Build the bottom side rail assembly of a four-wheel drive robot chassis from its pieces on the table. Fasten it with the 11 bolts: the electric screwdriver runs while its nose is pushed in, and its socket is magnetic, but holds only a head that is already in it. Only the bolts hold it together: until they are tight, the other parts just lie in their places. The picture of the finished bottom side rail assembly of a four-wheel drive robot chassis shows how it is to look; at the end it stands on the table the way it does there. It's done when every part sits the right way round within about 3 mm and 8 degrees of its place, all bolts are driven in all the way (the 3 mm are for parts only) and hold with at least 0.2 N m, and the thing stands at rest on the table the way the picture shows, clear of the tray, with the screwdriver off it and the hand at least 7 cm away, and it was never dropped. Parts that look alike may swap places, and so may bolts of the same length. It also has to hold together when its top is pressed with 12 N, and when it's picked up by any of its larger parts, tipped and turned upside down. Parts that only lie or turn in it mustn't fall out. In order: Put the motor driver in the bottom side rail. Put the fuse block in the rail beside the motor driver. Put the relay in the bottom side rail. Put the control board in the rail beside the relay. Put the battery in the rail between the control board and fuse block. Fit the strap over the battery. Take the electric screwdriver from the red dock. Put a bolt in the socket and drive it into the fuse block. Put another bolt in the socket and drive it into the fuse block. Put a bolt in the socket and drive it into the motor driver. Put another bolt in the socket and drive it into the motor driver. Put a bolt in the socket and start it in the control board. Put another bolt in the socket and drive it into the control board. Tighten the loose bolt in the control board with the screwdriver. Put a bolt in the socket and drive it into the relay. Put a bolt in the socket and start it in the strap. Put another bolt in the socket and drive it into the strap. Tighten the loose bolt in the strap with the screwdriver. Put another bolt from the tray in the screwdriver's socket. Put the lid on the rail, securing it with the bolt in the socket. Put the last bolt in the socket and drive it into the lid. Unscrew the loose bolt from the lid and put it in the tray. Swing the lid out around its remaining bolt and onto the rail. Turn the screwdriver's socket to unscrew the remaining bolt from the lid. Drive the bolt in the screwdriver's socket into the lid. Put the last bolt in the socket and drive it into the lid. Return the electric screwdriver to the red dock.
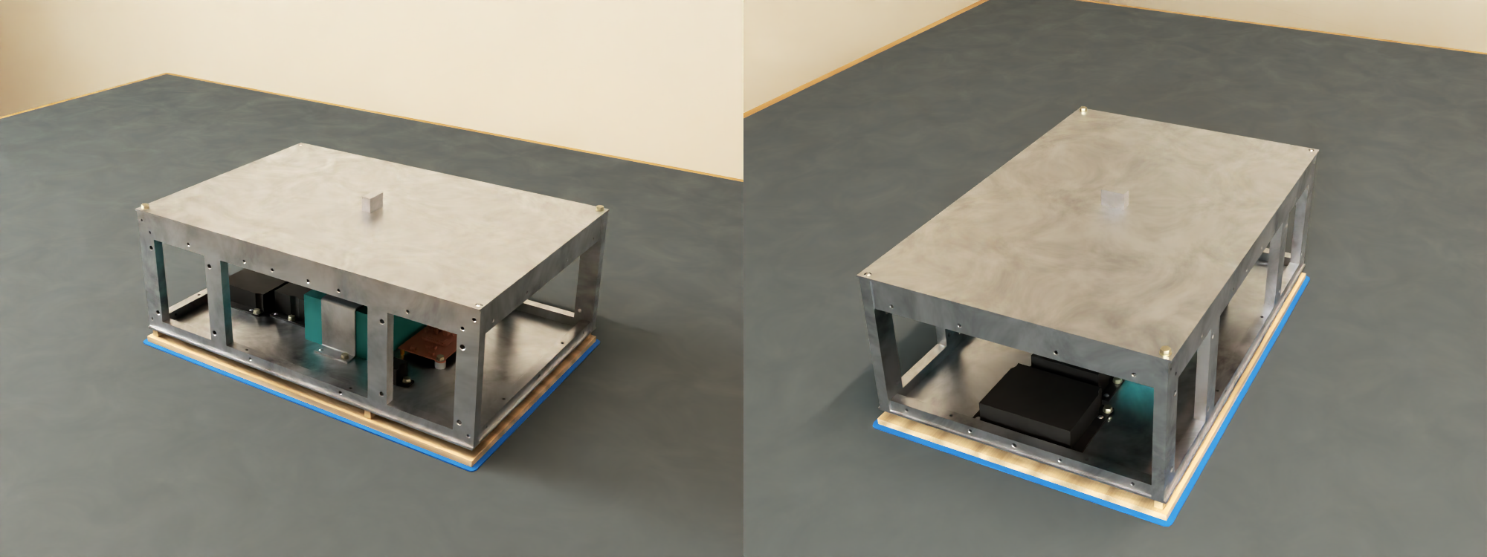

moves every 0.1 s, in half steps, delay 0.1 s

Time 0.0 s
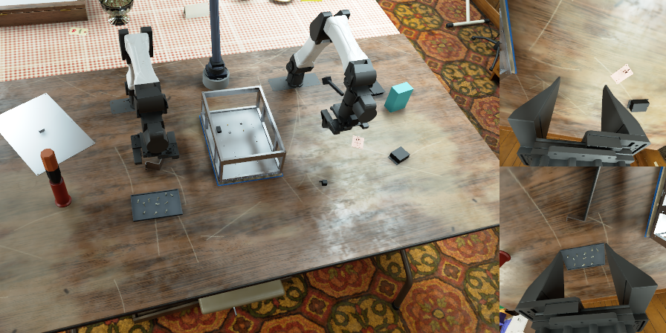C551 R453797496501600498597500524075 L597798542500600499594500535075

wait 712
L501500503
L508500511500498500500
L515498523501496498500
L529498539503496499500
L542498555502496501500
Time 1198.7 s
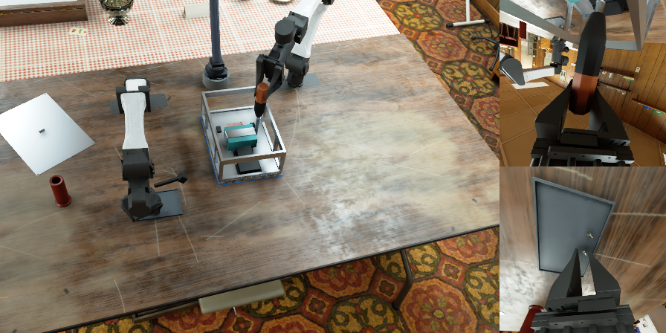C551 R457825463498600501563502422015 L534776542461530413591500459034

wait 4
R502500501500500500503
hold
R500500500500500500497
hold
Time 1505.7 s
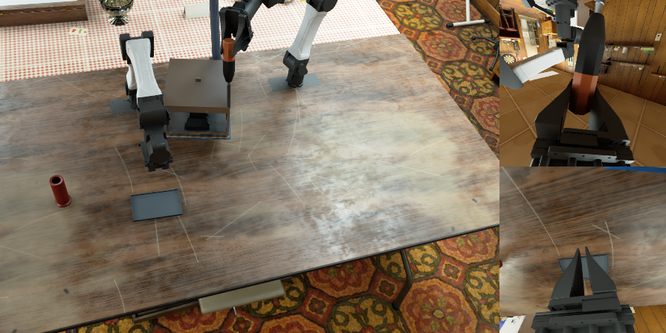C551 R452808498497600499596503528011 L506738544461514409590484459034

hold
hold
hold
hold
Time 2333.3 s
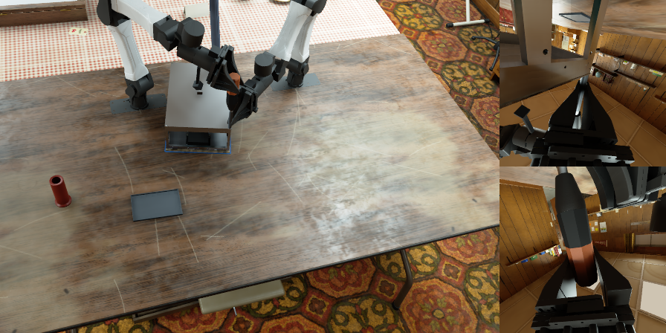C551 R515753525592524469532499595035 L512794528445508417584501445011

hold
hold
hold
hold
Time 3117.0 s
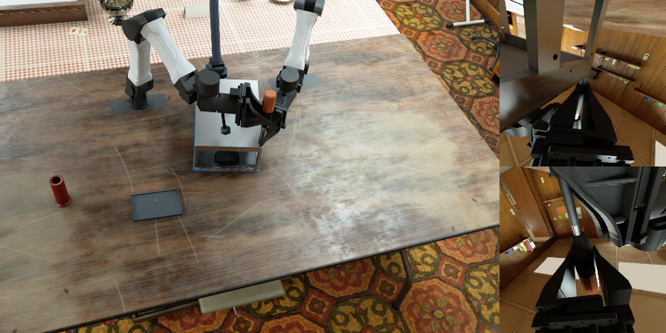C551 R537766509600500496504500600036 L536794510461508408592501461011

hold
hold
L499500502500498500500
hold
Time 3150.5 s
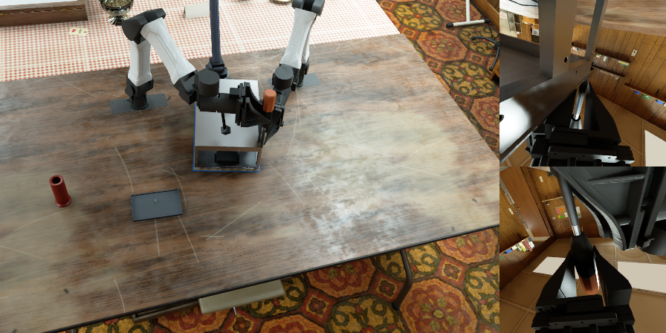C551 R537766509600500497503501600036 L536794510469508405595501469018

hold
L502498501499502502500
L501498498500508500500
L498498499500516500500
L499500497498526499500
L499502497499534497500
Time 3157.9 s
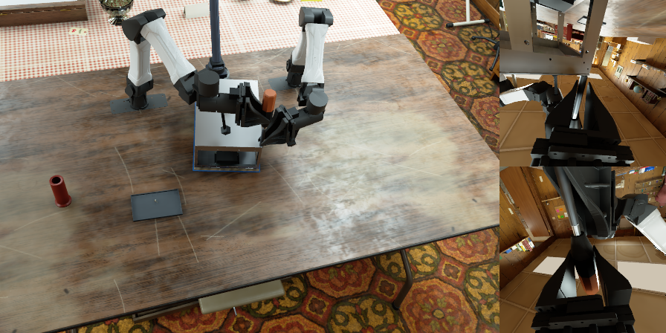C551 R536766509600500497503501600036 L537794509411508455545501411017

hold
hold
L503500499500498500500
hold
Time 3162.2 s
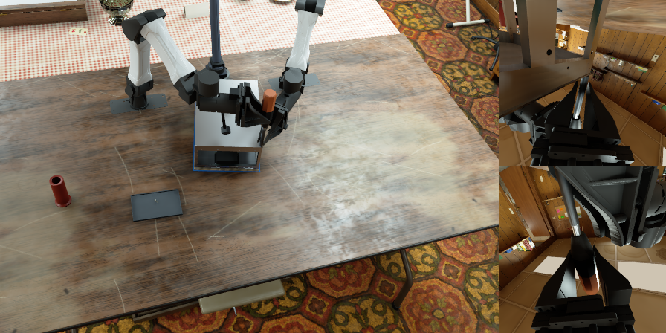C551 R536766509600500496504501600036 L536794510452508413588501452018

L500504500499540497500
L499504502499540497500
L497504501500540496500
L495504502502540496500
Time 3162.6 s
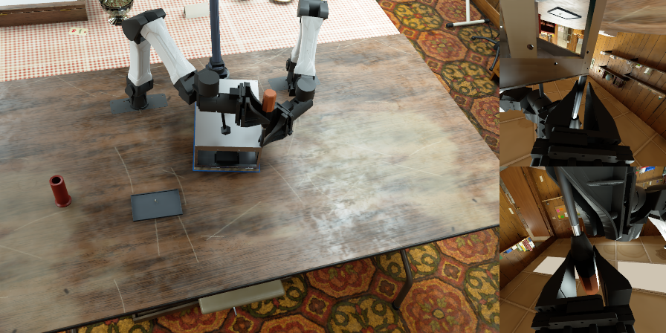C551 R536766509600500496504501600036 L537794509429507430570500429018

L496504503501538498500
L497504501501532498500
L497504501501524498500
L500504500501514498500
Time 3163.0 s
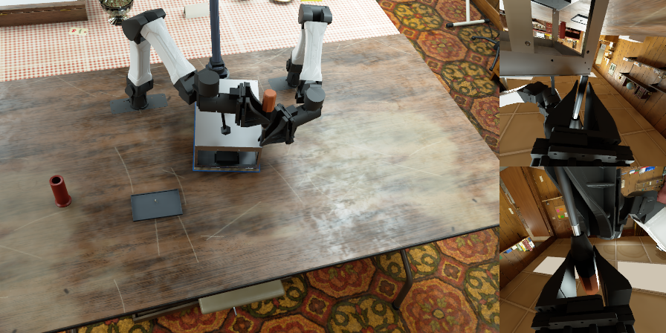C551 R536766509600500496504501600036 L537794509414508450550500414018

hold
L500502500500502500500
L500500500500500500483
L500500500
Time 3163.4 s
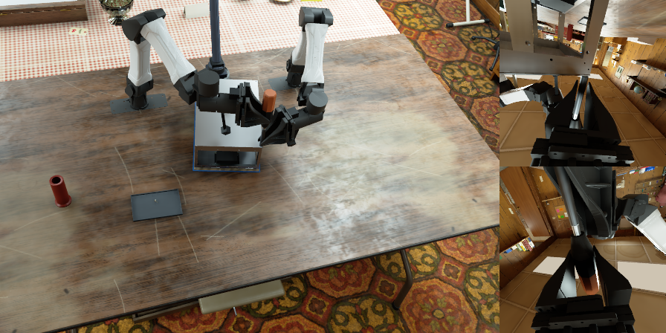C551 R536766509600500497503501600036 L536794509411508455545500411018

hold
L501500498500500500500
hold
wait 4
L503500499500492500500
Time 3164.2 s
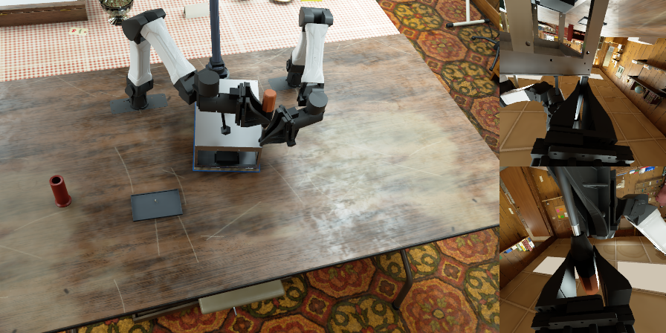C551 R536766509600500496504501600036 L536794509411508456544500410011

L503498499501484503500
L505498498501472503500
L505498498501466503500
L505498498501460503500
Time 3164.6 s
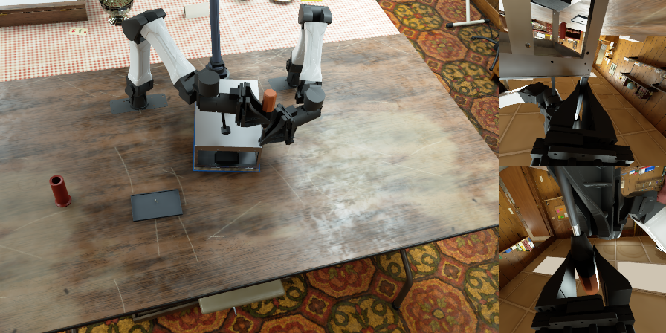C551 R537766509600500497503501600036 L536794509416508446554500416010

L505498498503460504500
L507498499503458504500
L506498501503458504500
L504498500501458503500
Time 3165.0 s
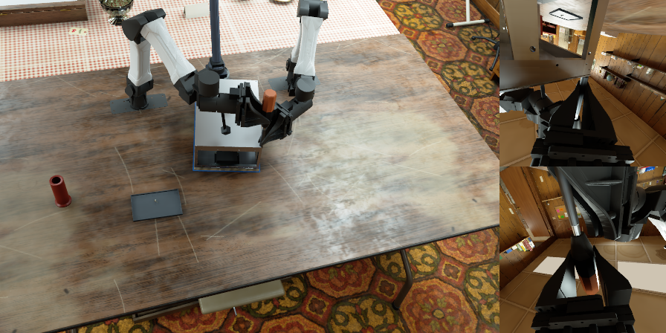C551 R537766509600500496504501600036 L537794509433508426574500433010

L502496501501458503500
L502496501503458504500
L504496502503460504500
L502496501501468503500
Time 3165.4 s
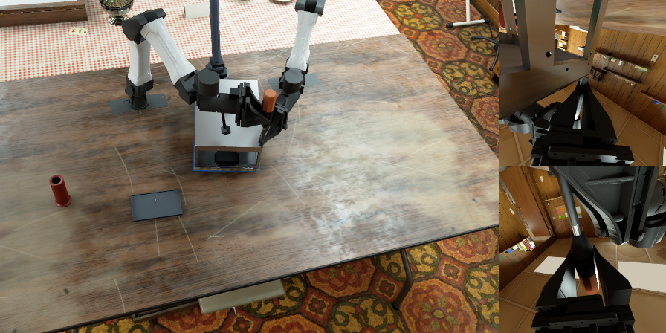C551 R537766509600500496504500600036 L537794510452508412588501452010

L501496503499476502500
L499498502499486502500
hold
hold
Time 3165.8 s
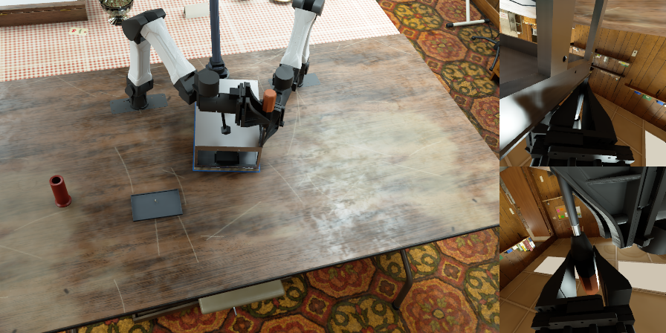C551 R537766509600500496504500600036 L537794510469508405595501469010

hold
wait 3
L502496501499500502514
L502496501499500502507
hold
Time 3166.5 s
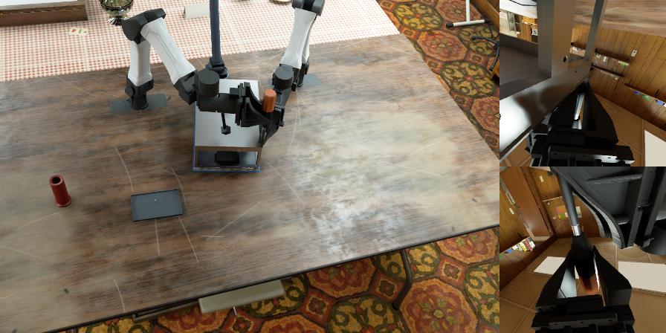C551 R537766509600500496504500600036 L537794510469508405595501469024

hold
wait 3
L498498499500508500500
L498498499498516499500
L498500499498528499500
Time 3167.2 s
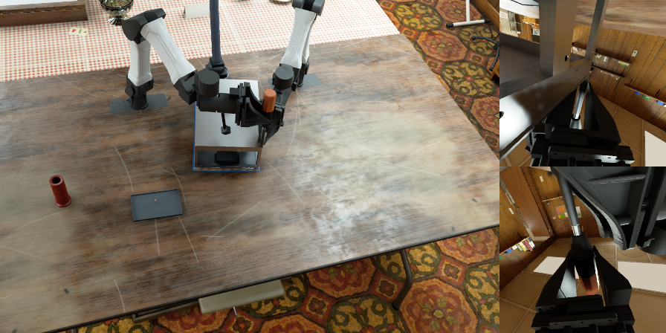C551 R537766509600500496504501600036 L536794510467508406594501467017

L496502498499536497500
L496504498499540497500
L498504499499540497500
L498506499499540497500
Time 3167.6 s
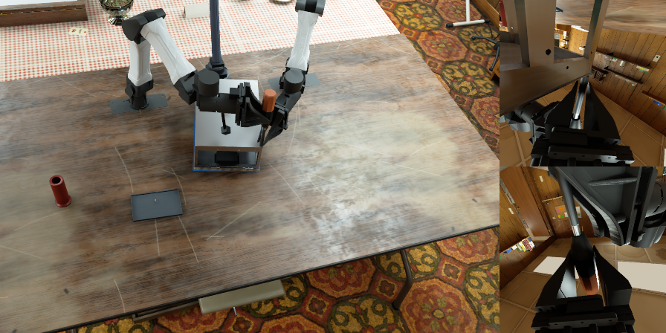C551 R537766509600500496504501600036 L537794510448507415586501448017

L498504499499540497500
L496504500499540497500
L496504500500540496500
L496506500502540496500
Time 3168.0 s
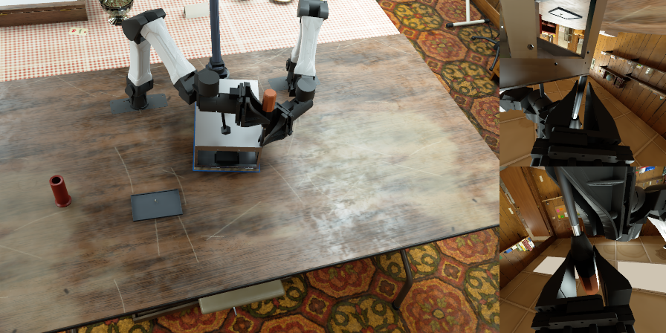C551 R537766509600500496504501600036 L537794509430507428572501430017

L497504501501538498500
L499504502501532498500
L499502502501524498500
hold
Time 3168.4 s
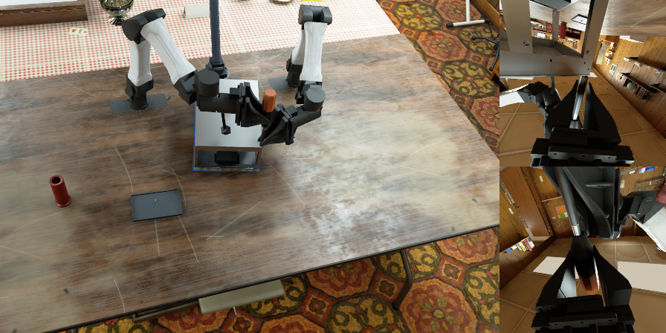C551 R537766509600500497503501600036 L536794509413507450550500413017

L500502500
hold
L500502500500500500483
hold
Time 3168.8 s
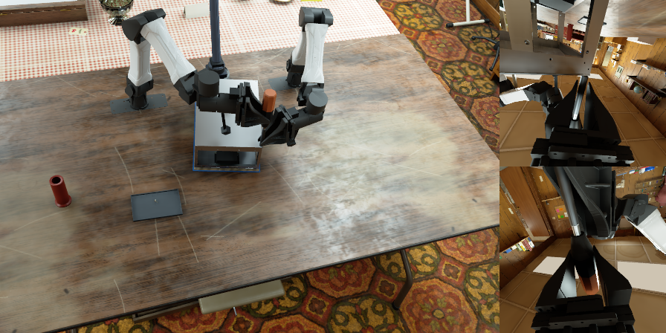C551 R537766509600500497503501600036 L536794509411508455545500411017

hold
hold
L503502499500500500500
hold
hold
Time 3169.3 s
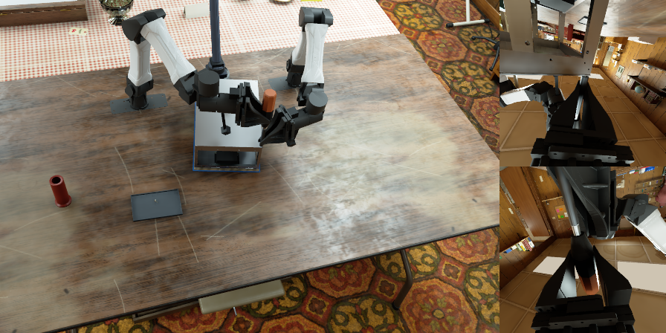C551 R537766509600500497503501600036 L536794509411508456544500410011

hold
L501500498502498501500
L501500498502492501500
L503500499502482501500
L505498498501472503500
L505498498501464503500
L504500497503460504500
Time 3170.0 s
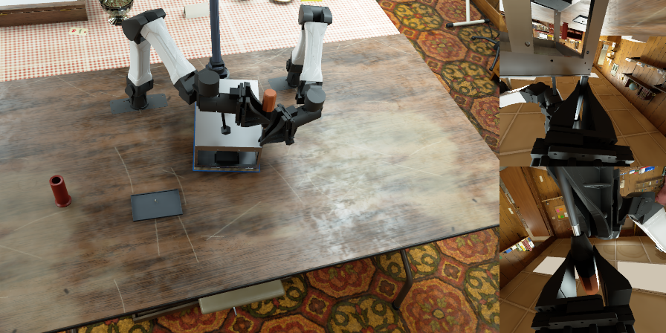C551 R537766509600500497503501600036 L536794509415508448552499415011

L505500498503458504500
L505500498503458504500
L507500499503458504500
L507500499503458504500
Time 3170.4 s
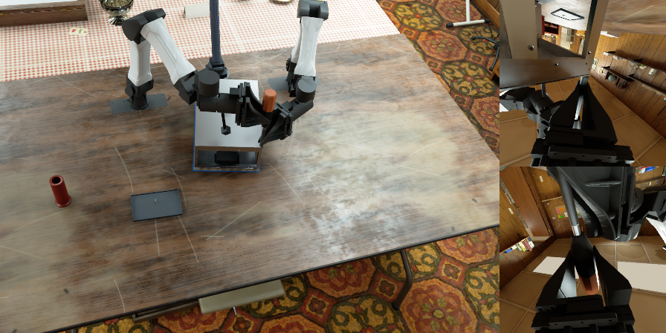C551 R537766509600500497503501600036 L536794509431507428572500431011

L504498500503458504500
L502498501503458504500
L502498501503460504500
L504498502501466503500
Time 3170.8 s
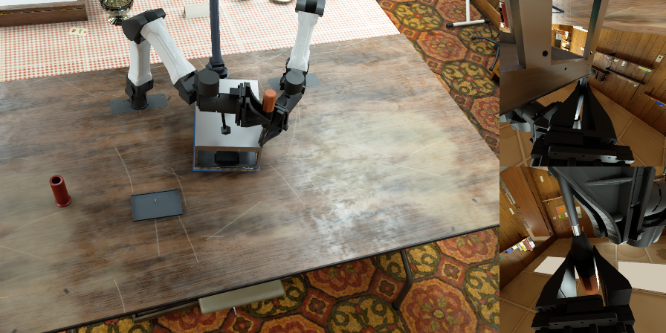C551 R537766509600500496504501600036 L536794509450508414586501450011

L502498501501476503500
L501498503
L499498502500496500500
hold
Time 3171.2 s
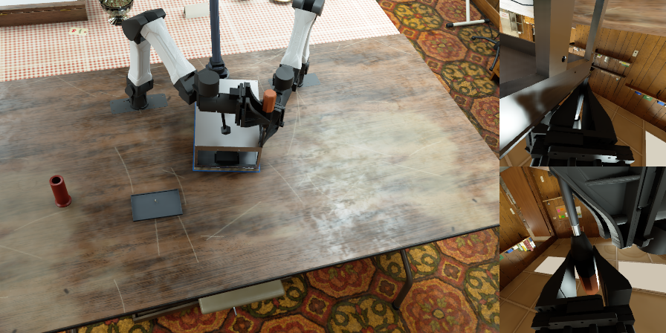C551 R536766509600500496504500600036 L536794510468508406595501468011

hold
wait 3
L500498500500498500515
L500498500500498500507
hold
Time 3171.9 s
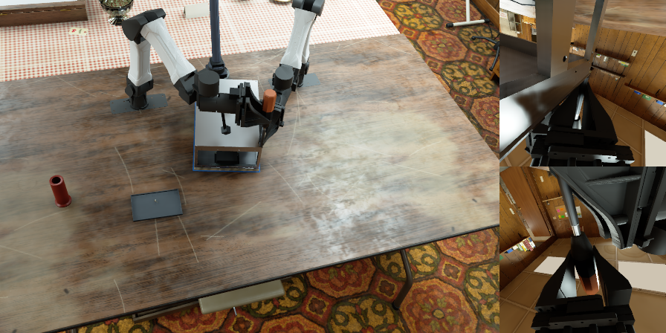C551 R537766509600500496504501600036 L536794510469508405595501469022

hold
hold
hold
L502498501500502500500
L500498500500508500500
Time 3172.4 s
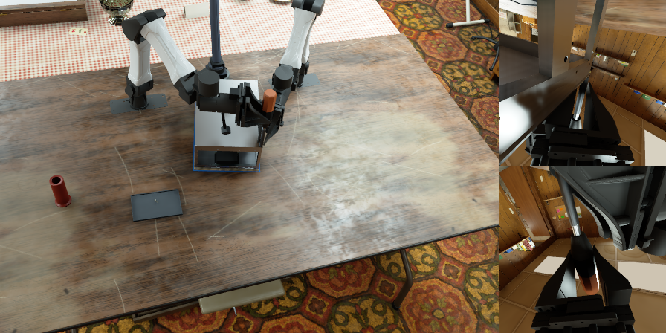C551 R537766509600500496504501600036 L536794510469508405595501469018

L498500499500516500500
L500502500499526497500
L500506500499534497500
L498506499499538497500
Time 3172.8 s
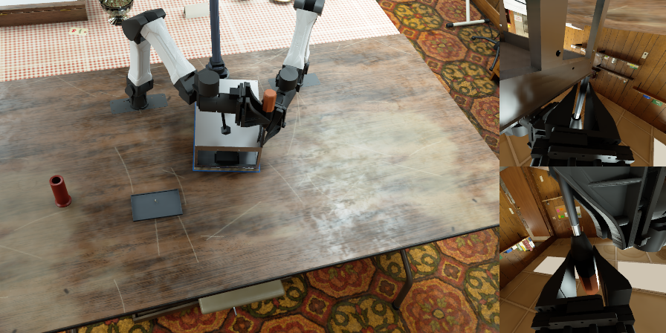C551 R537766509600500496504501600036 L536793510460507409592501460018

L498504499499540497500
L498502499499540497500
L498504499499540497500
L498504499499540497500
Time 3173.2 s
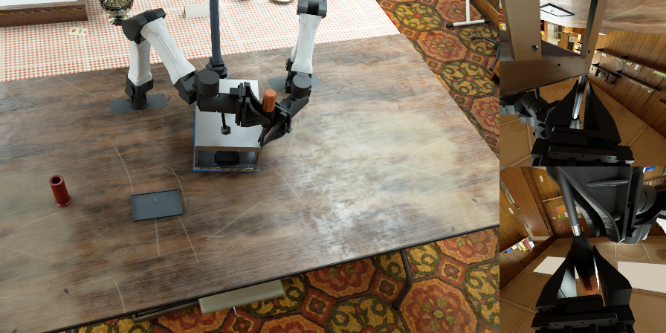C551 R537766509600500496504501600036 L537794509438507422579501438018

L497506501502540496500
L497506501502540496500
L496506503501538498500
L496504503501532498500
